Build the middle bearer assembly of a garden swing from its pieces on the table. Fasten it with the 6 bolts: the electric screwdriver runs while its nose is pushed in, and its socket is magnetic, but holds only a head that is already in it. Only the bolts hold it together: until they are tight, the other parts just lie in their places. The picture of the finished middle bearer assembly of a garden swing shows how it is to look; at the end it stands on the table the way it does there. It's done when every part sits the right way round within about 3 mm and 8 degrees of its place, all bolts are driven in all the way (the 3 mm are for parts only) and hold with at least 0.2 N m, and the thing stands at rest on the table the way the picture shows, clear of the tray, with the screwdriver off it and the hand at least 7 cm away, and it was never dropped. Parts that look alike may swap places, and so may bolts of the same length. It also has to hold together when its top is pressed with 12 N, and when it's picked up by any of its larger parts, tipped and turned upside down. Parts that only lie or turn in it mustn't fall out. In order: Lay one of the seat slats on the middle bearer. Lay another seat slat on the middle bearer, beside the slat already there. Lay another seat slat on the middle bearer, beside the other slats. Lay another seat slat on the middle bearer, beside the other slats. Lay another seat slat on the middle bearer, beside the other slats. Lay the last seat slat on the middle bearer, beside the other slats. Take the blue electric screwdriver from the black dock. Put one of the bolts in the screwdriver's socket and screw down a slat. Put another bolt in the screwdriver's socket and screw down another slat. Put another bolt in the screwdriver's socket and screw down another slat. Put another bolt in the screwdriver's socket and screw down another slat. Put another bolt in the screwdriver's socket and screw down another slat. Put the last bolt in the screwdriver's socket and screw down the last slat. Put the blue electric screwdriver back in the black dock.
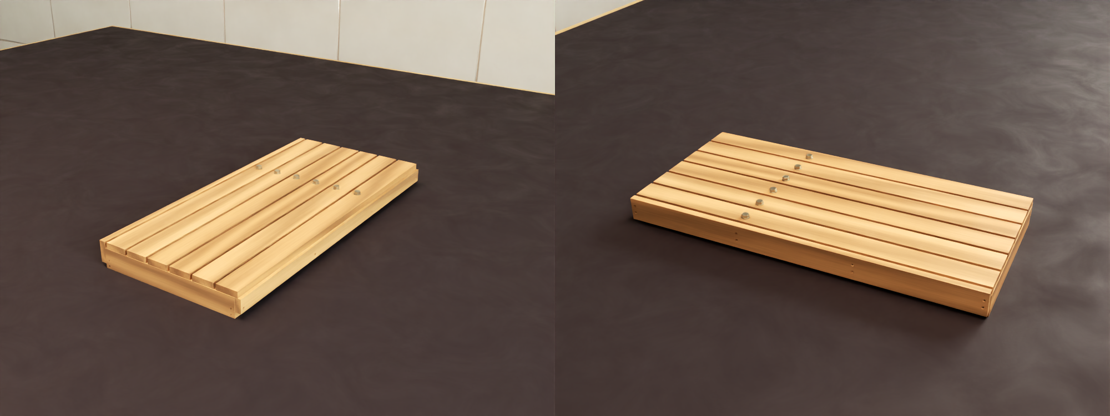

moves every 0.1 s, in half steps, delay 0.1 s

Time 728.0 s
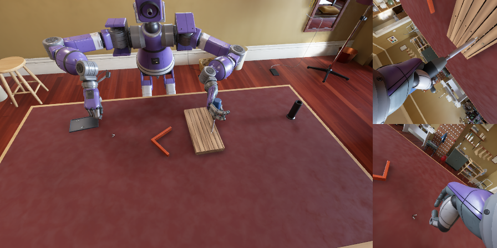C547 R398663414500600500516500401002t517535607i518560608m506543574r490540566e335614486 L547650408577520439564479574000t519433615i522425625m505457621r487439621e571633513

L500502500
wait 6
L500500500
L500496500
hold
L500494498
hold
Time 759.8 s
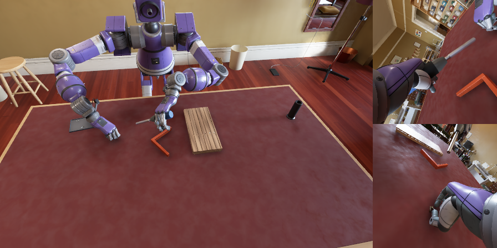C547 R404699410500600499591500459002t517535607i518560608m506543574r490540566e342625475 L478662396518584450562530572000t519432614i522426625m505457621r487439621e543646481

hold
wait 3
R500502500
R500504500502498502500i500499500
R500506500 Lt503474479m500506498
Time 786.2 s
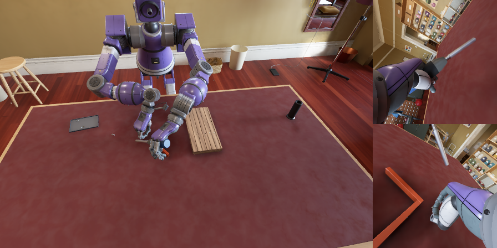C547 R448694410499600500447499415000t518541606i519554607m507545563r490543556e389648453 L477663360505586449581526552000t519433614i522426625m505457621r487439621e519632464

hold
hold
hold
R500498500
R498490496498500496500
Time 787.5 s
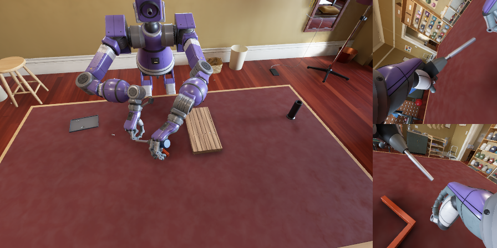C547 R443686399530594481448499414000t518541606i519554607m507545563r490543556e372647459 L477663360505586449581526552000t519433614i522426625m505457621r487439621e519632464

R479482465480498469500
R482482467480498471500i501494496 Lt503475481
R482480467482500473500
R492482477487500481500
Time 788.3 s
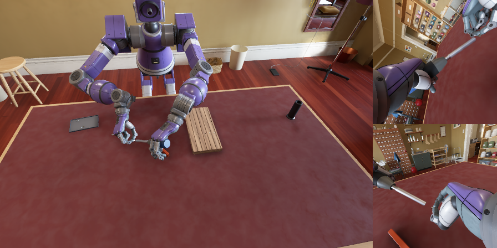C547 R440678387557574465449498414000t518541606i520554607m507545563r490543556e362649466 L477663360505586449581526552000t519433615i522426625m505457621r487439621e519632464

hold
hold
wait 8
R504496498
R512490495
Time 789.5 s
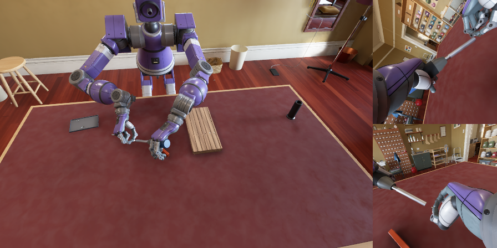C547 R440678387557574465449498414000t518541606i520554607m507545563r490543556e362649466 L477663360505586449581526552000t519433615i522426625m505457621r487439621e519632464

R514488493
R512490493
R510492495
R508494497
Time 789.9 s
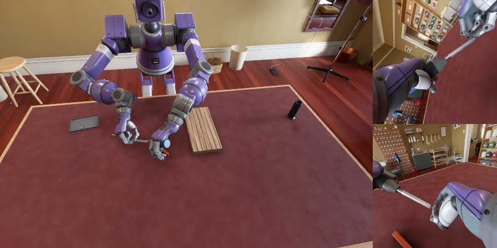C547 R443675385557574465449498414000t518541606i520554607m507545563r490543556e364648464 L477663360505586449581526552000t519433615i522426625m505457621r487439621e519632464

hold
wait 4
Lm500507496
hold
R500500498502498498500
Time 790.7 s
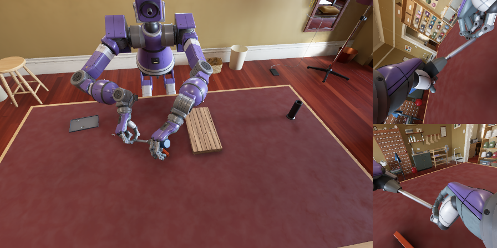C547 R444675385557574464449498414000t518541606i520554607m507545563r490543556e365648463 L477663360505586449581526552000t519433615i522426625m505457621r487439621e519632464

R500500496508494495500
R500500496515488491500e490482497
R500500496519484487500
R500500498521484486500
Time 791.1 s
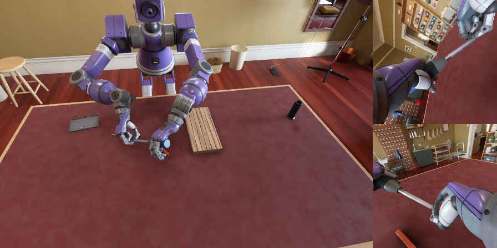C547 R444675385562574472453505412000t518541606i520554607m507545563r490543556e364647463 L477663360505586449581526552000t519433615i522426625m505458621r487439621e519632464

R498500498523484486500
R496502498523484486500t501504498
R498502498523482486500
R498500500521484486500
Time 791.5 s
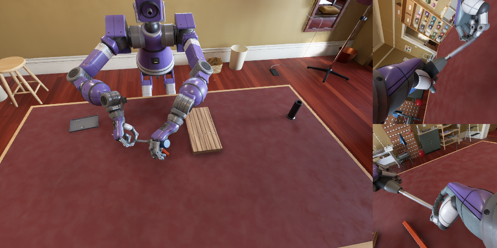C547 R444675385572569492466525409000t519541606i520554607m507545563r490543556e362643463 L477663360505586449581526552000t519433615i522426625m505458621r487439621e519632464

R500500500515488489500
R500500500510494493500
R500500500504498498500
hold
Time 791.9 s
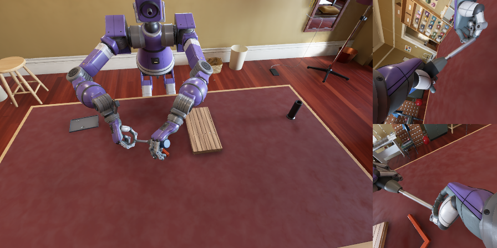C547 R444675385577563507477538411000t519541606i520554607m507545563r490543556e363642462 L477663360505586449581526552000t519433615i522426625m505458621r487439621e519632464

hold
Lm500506497
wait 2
Rt500503499i500497498
Rt500501500i500499500
Rt500499500i500501500
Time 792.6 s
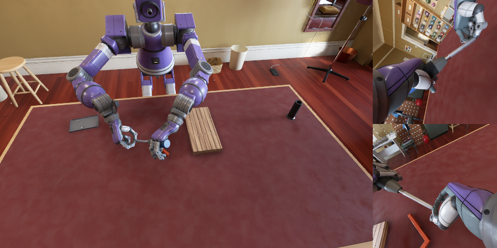C547 R444675385577563507477538411000t519541606i519554607m507545563r490543556e363642462 L477663360505586449581526552000t519433615i522426625m505458621r487439621e519632464

Rt500498500i500502500
Rt500497500i500503500
Rt500497500i500503500
Rt500497500m500499503r500499502
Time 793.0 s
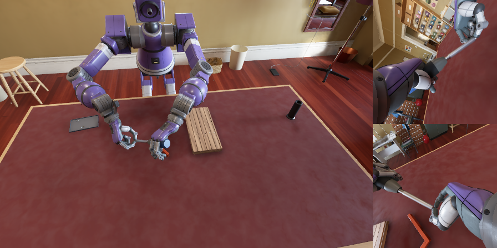C547 R444675385577563507477539411000t519538606i520556607m507545563r490543556e363642462 L477663360505586449581526552000t519433615i522426625m505458621r487439621e519632464

Rt499498500i499502500m500499506r500498506
R498502502m500498507r500497507
R490506505t499499500m500499507r500499506
R486508507r500500504
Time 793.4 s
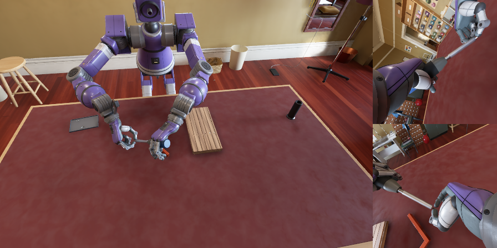C547 R444676386577563507477539411000t518536606i519558607m507543570r490540562e363642462 L477663360505586449581526552000t519433615i522426625m505458621r487439621e519632464

R488508507
R492506505m500501502
R494502502r500500501
hold
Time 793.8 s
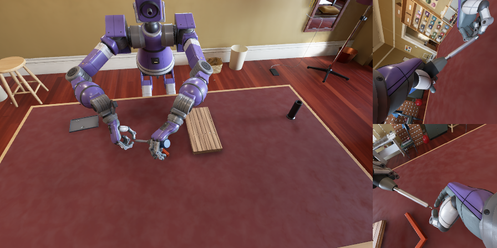C547 R441677387577563507477538411000t518536606i519559607m507544574r490541565e361643463 L477663360505586449581526552000t519433615i522426625m505458621r487439621e519632464

hold
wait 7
R496500504t500499500i500501500
R485500515
R474500526498498500500e467490520 L504494504500500500500
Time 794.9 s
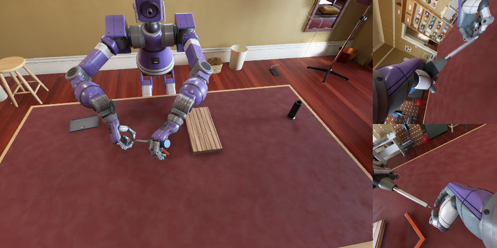C547 R441677387577563507477539411001t518535606i519559607m507544574r490541566e360643464 L477663360505586449581526552000t519433615i522426625m505458621r487439621e519632464

R466502533492492503500 L514488505500498496500
R468502532484486503500 L529484516497496490500
R478502522478480506500 L545482533493494481500e568492525
R489500511474476506500 L558484548490492475500
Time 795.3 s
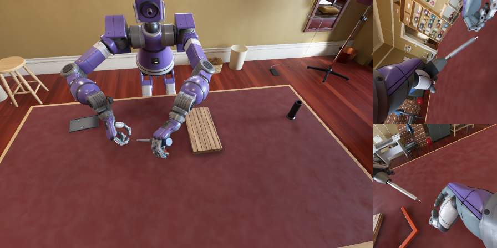C547 R434678394576565507481532407002t518535606i519559607m507544574r490541566e352641470 L480661361509585448581524553000t519433615i522426625m505458621r487439621e523632466

R492502507472474506500 L566480553490490471500
R492504507472474506500 L568478557489490467500
R492504507472474506500 L571472559489490467500
R492502507474474506500 L571474559490490469500
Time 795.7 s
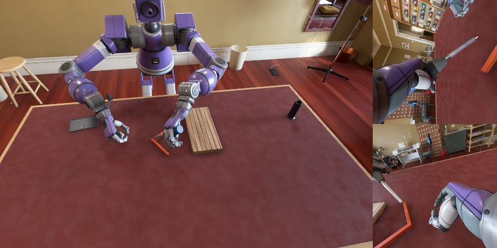C547 R432678395571570507499512401002t518535606i519559607m507544574r490541566e348641474 L495657372531575442581510557000t519433615i522426625m505458621r487439621e541631474

R490502507475474508500 L573478559488490467500
R490504507475474508500 L570482557488490467500
R490504507474472506500 L570482557488490467500
R490502507476472506500 L570482557488490467500e546490551
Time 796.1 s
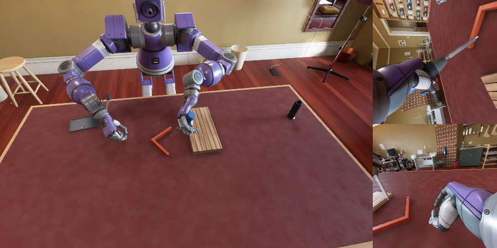C547 R430679397565576506519492402002t518535606i519559607m507544574r490541566e346641476 L512651385552558438578497563000t519433615i522426625m505458621r487439621e554630484

R490502507477472508500 L570482557488490467500
R491504509477470508500 L573482559488490467500
R493502509476470506500 L570484557488490469500
R491504509477470508500 L564490547488490473500
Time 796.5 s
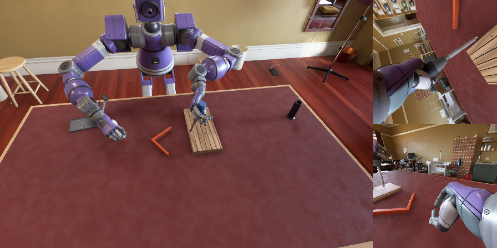C547 R428680398560580506540477411002t518535606i519559607m507544574r490541566e346642477 L528646398568536437571485569000t519432615i522426625m505458621r487439621e564628497

R491504509479468508500 L549500534490492479500
R490504507479468508500 L530512522495496486500
R492504507479468508500 L513518509
R492502507481468507500 L502516504
